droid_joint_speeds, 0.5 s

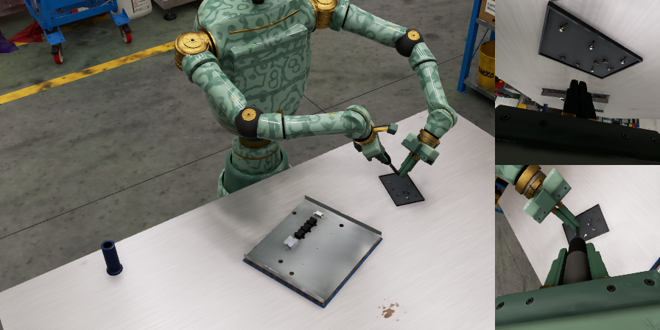R joints 78 0 -74 62 -117 76 -26, 536 137 189, 0 57 -82, 86 -42 -29, 29. L joints 77 44 -100 64 -61 65 -114, 535 234 65, -1 -67 -74, 100 -1 -1, 1. Torso joints 329. Base. Camera 1606 -897 1380, -68 36 -64, 51 86 -5

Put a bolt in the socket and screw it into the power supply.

[0.00, 0.00, 0.00, 0.00, 0.00, 0.00, 0.00, 1.00, -0.02, -0.02, 0.01, -0.06, 0.01, 0.02, -0.05, 1.00, 0.000, 0.000, 0.000, 0.000]
